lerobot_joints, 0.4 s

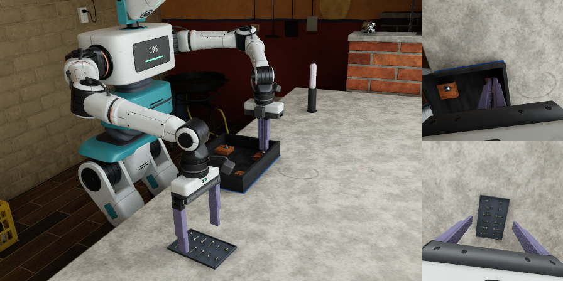R joints 85 45 -98 50 -86 79 11, 577 -440 49, 0 0 -100, -10 -99 0, 117. L joints 92 23 -108 82 -85 75 -33, 511 115 51, -1 1 -100, 100 -1 -1, 5. Torso joints 323. Base. Camera 1050 -1151 637, -48 80 -38, 87 49 -5
{"right_j1.pos": 84.9, "right_j2.pos": 45.1, "right_j3.pos": -97.8, "right_j4.pos": 50.5, "right_j5.pos": -85.6, "right_j6.pos": 79.1, "right_j7.pos": 11.1, "right_grip.pos": 91, "left_j1.pos": 92.3, "left_j2.pos": 23.0, "left_j3.pos": -107.7, "left_j4.pos": 81.6, "left_j5.pos": -85.0, "left_j6.pos": 74.6, "left_j7.pos": -33.3, "left_grip.pos": 4, "t1.pos": 323.0, "forward.pos": 0.0, "left.pos": 0.0, "turn_left.pos": 0.0}

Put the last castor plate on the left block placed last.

{"right_j1.pos": 84.5, "right_j2.pos": 45.1, "right_j3.pos": -97.7, "right_j4.pos": 50.3, "right_j5.pos": -85.6, "right_j6.pos": 78.7, "right_j7.pos": 11.0, "right_grip.pos": 92, "left_j1.pos": 92.2, "left_j2.pos": 23.1, "left_j3.pos": -107.7, "left_j4.pos": 81.7, "left_j5.pos": -85.0, "left_j6.pos": 74.6, "left_j7.pos": -33.2, "left_grip.pos": 0, "t1.pos": 323.0, "forward.pos": 0.0, "left.pos": -0.1, "turn_left.pos": 0.0}
